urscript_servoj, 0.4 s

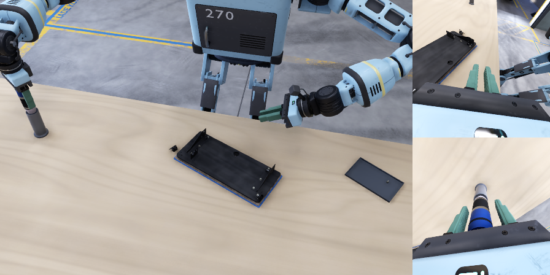R joints 91 72 -73 73 -94 87 -147, 476 -590 152, -1 1 -100, -56 -83 0, 60. L joints 78 69 -94 122 130 -28 95, 330 144 106, 0 -88 -48, -100 0 0, 14. Torso joints 446. Base. Camera 1260 165 959, -67 -15 -72, -22 97 1
servoj([1.5916, 1.2639, -1.2689, 1.2683, -1.6446, 1.5116, -2.5592]) # right
rq_move(116) # right
servoj([1.3551, 1.2111, -1.6408, 2.1361, 2.2647, -0.4870, 1.6652]) # left
rq_move(223) # left
set_torso([0.446])
set_base([0.000, 0.000, 0.0000])

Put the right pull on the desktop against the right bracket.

servoj([1.6085, 1.2661, -1.2612, 1.2730, -1.6473, 1.5364, -2.5576]) # right
